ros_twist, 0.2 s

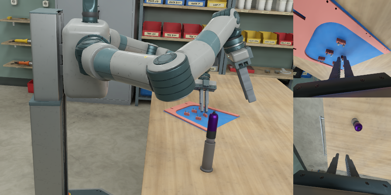R 585 -419 312, 40 -14 -90, 19 98 -6, 27. L 647 176 31, -9 -63 -78, 100 -5 -7, 12. Base. Camera 103 -1354 632, 14 93 -33, 99 -13 6

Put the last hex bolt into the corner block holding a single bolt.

right_twist: {linear: {x: 0.000, y: 0.000, z: 0.000}, angular: {x: 0.00, y: 0.00, z: 0.00}}
right_gripper: {position: 0.027}
left_twist: {linear: {x: 0.000, y: 0.000, z: 0.000}, angular: {x: 0.00, y: 0.00, z: 0.00}}
left_gripper: {position: 0.021}
cmd_vel: {linear: {x: 0.000, y: 0.000}, angular: {z: 0.00}}
